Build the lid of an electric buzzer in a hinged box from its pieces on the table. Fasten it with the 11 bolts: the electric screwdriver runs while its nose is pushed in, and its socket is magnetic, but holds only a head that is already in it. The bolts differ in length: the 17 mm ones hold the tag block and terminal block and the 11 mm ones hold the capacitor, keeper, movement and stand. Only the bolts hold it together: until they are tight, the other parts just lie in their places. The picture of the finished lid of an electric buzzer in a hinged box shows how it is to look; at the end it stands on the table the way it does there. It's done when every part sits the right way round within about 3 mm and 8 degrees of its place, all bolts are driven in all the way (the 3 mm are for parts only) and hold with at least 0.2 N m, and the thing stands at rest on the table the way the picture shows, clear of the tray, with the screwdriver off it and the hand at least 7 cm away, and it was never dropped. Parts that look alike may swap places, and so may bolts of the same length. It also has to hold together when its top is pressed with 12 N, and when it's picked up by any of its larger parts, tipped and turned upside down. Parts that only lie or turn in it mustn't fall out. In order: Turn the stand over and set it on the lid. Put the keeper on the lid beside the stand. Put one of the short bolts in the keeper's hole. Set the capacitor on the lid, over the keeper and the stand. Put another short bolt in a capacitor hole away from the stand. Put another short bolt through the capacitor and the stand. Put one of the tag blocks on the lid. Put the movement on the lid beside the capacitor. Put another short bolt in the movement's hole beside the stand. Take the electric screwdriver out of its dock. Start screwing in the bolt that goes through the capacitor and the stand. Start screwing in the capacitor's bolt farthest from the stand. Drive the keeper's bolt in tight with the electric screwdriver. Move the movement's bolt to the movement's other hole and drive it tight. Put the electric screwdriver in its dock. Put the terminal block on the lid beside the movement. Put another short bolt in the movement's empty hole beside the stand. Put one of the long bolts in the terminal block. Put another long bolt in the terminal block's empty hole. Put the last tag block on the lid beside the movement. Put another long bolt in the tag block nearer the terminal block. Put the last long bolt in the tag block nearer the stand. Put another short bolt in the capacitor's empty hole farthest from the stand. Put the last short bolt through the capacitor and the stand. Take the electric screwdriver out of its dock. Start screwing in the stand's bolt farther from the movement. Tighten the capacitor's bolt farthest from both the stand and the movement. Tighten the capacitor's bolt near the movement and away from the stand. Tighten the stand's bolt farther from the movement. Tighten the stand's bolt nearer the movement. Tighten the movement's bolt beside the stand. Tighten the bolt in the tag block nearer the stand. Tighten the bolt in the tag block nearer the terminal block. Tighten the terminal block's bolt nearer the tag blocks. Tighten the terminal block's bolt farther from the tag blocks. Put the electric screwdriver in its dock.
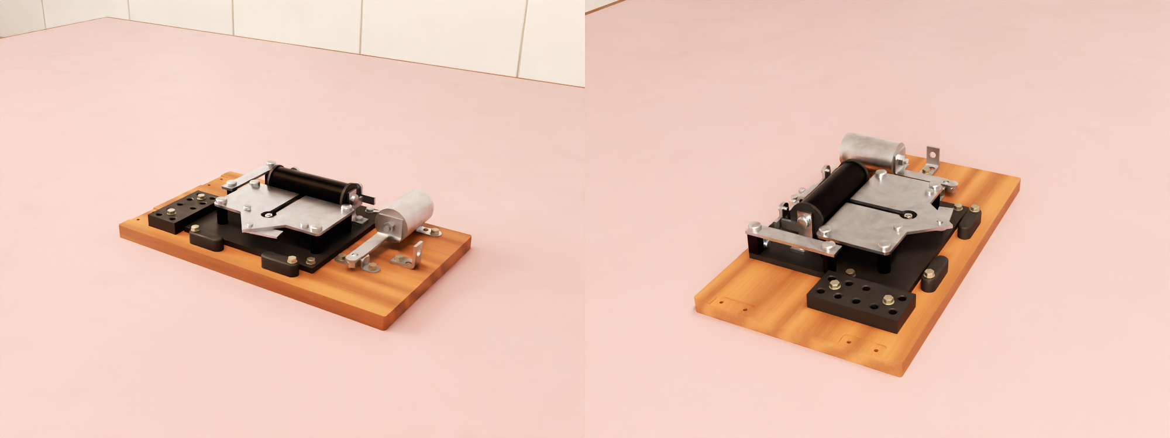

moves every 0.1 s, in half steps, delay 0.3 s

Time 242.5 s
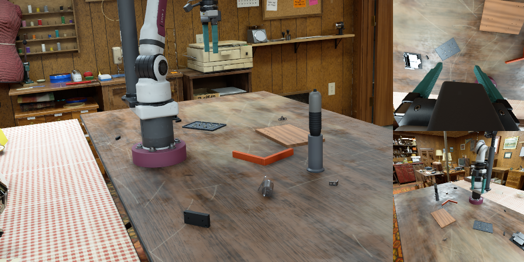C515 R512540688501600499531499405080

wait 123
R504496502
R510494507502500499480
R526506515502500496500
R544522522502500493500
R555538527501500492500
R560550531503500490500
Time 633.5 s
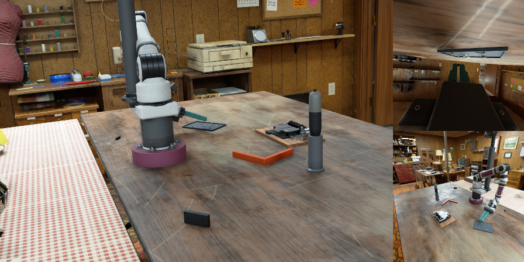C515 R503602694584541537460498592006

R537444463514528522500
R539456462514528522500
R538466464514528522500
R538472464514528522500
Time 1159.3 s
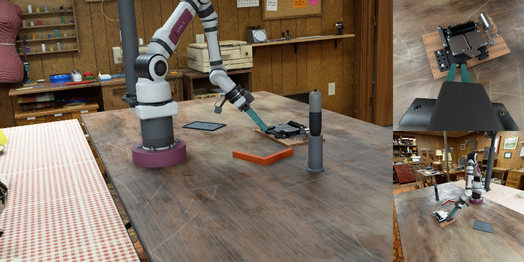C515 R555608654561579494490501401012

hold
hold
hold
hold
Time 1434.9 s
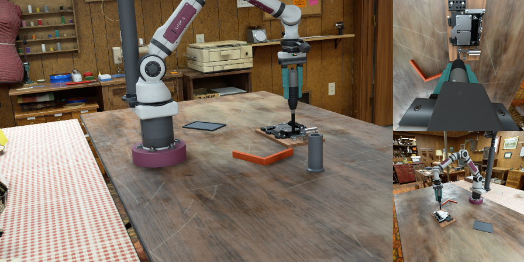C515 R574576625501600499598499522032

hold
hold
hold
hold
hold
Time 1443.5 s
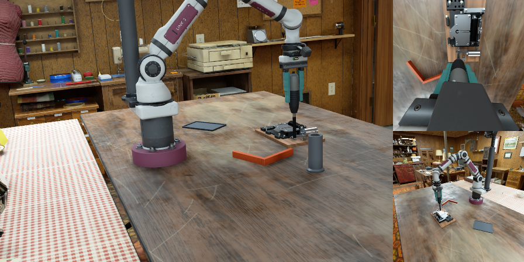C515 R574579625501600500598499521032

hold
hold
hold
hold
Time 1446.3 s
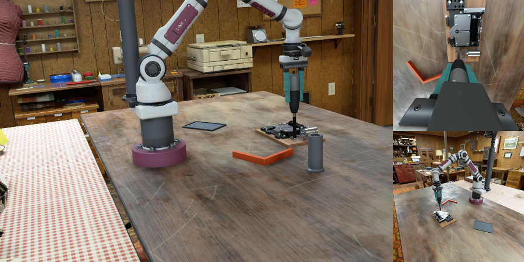C515 R575579625501600500598499521032

hold
hold
hold
hold
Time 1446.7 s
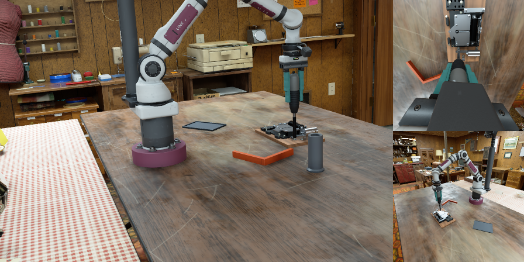C515 R575579625501600500598499521032

hold
hold
hold
hold
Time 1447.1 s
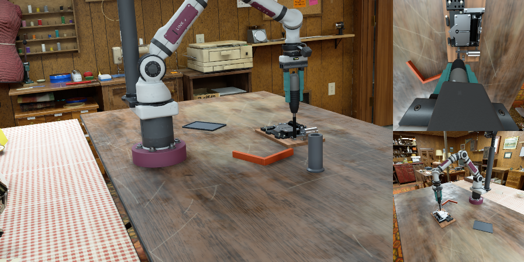C515 R575579625501600500598499521032

hold
hold
hold
hold
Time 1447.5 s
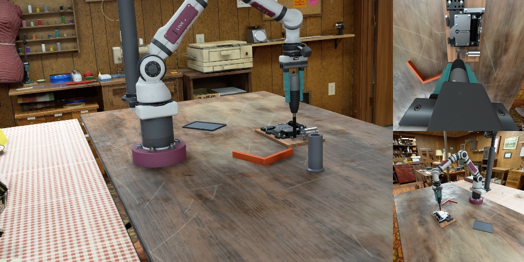C515 R575579625501600500598499521032

hold
hold
hold
hold
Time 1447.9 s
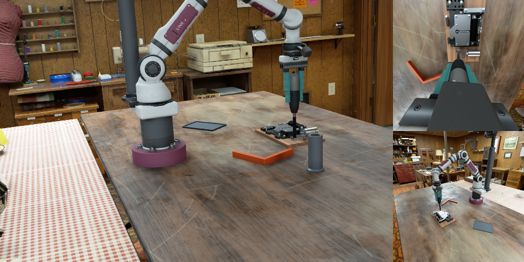C515 R575579625501600500598499521032

hold
hold
hold
hold
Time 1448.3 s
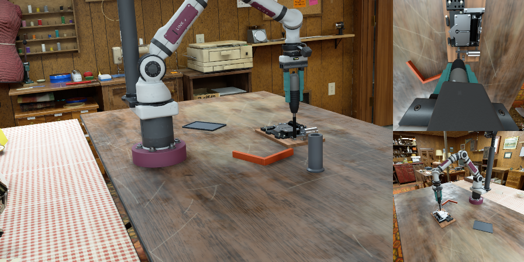C515 R575579625501600500598499521032

hold
hold
hold
hold
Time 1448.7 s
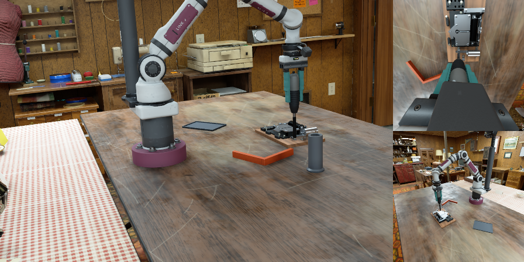C515 R575579625501600500598499521032

hold
hold
hold
hold
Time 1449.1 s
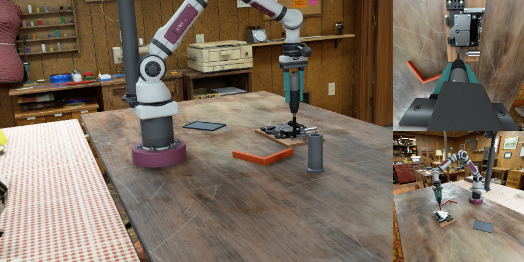C515 R575579625501600500598499521032

hold
hold
hold
hold
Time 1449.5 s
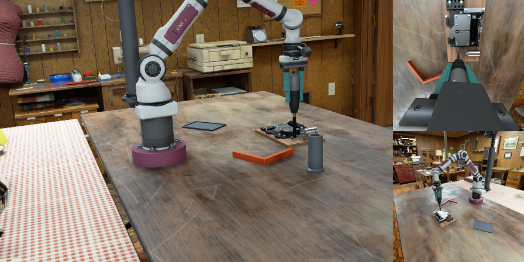C515 R575579625501600500598499521032

hold
hold
hold
R500498500
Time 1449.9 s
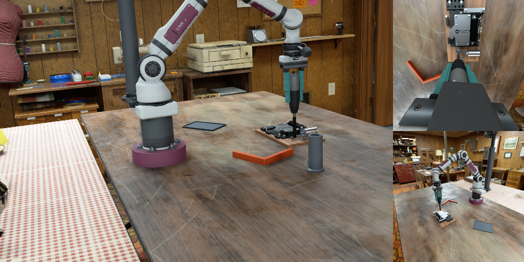C515 R575579625501600500598499521032

hold
R498498501
hold
hold
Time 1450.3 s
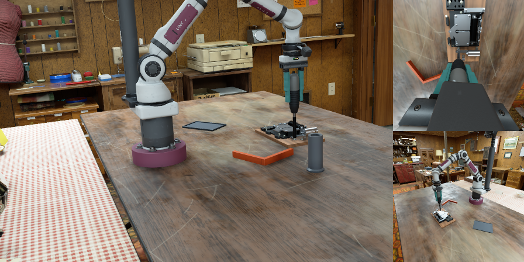C515 R575579625501600499598499521032

hold
hold
hold
hold
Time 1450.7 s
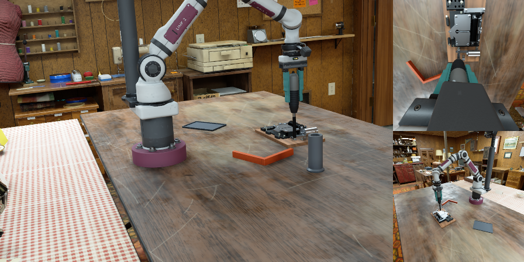C515 R574579626501600499598499521032

hold
hold
R502496499
R502494496
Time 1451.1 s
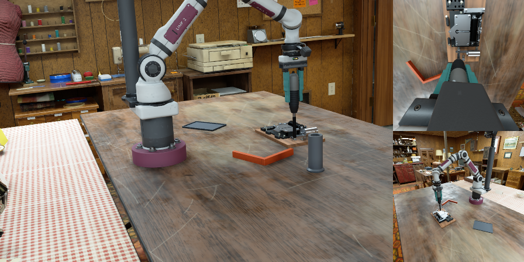C515 R574579626501600499598499521032

hold
hold
hold
hold
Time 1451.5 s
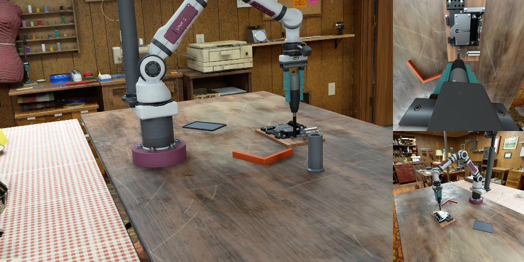C515 R575578625501600499598499522032

hold
hold
hold
hold
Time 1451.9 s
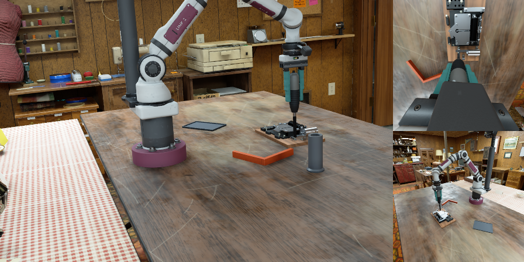C515 R575578625501600499598499522032

hold
hold
R501498502
hold
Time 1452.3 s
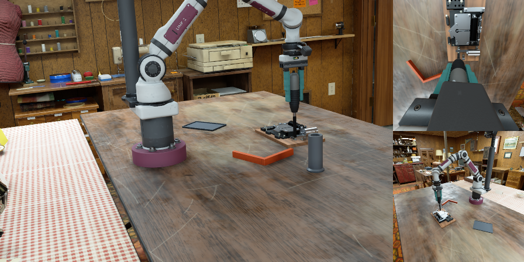C515 R575578625501600499598499521032

hold
hold
hold
hold
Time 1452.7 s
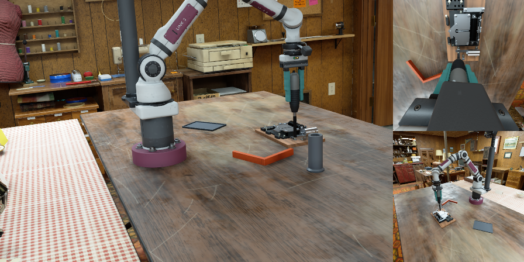C515 R575578625501600499598499522032

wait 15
R497500500
hold
R500500500
R501502502
hold
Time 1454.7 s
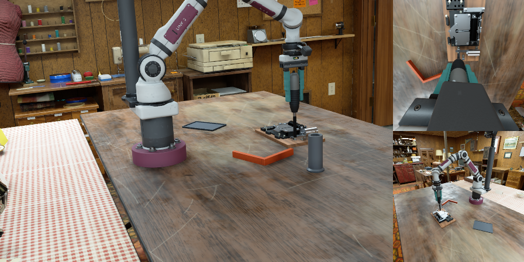C515 R575578625501600499598499522032

R500502500
R500504500
hold
hold
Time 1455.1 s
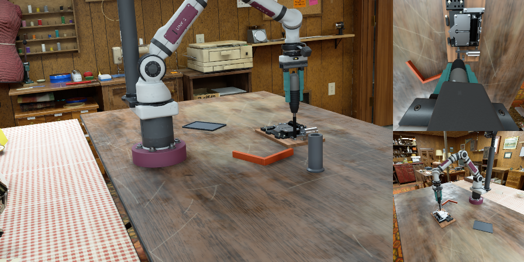C515 R575579625502600500598499521032

hold
hold
hold
hold
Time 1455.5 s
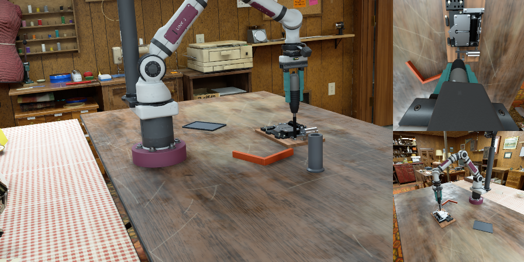C515 R575579626502600500598499521032

hold
hold
hold
hold
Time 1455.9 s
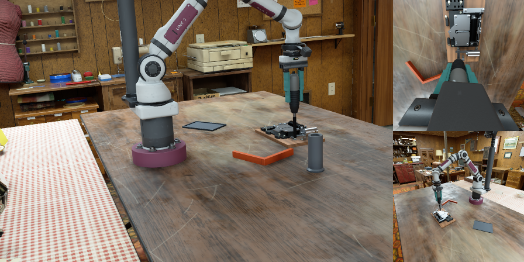C515 R575579626502600500598498521032

hold
hold
hold
hold
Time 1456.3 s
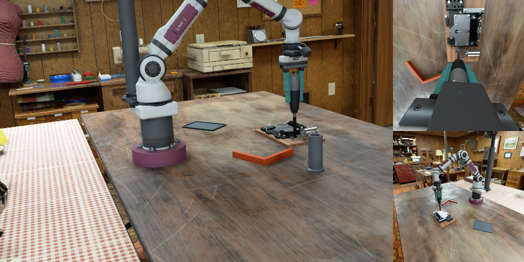C515 R575579626502600500598498521032

hold
hold
hold
hold
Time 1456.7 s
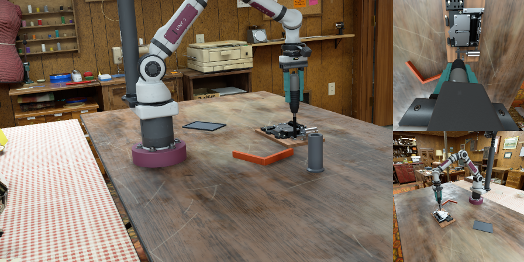C515 R575579626502600500598498521032

hold
hold
hold
hold
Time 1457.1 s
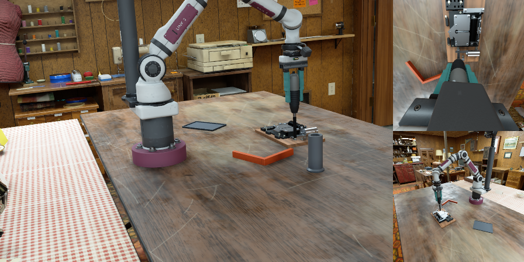C515 R575579626502600500598498521032

hold
hold
hold
hold
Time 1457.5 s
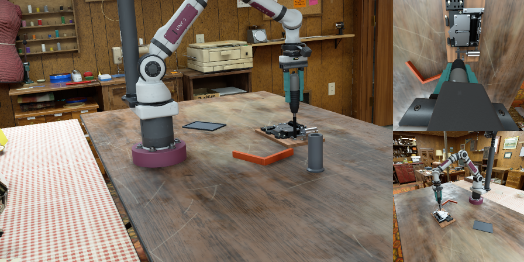C515 R575579626502600500598498521032

hold
hold
hold
hold
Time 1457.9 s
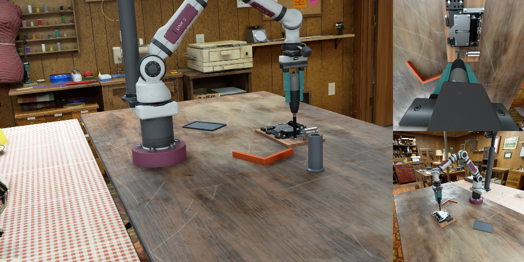C515 R575579626502600500598498521032

hold
hold
hold
hold
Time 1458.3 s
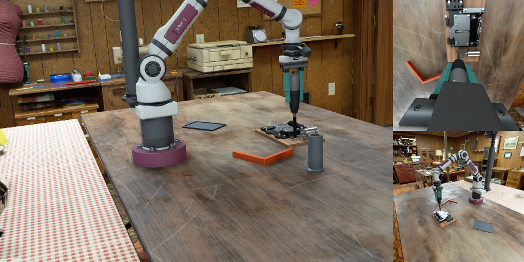C515 R575579626502600500598498521032

hold
hold
hold
hold
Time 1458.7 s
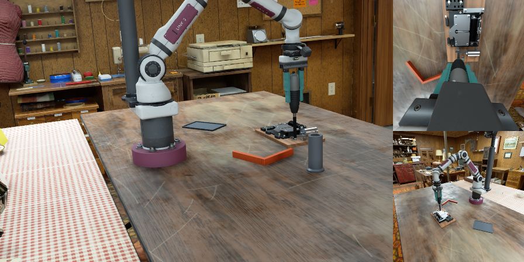C515 R575579626502600500598498521032

hold
hold
hold
hold
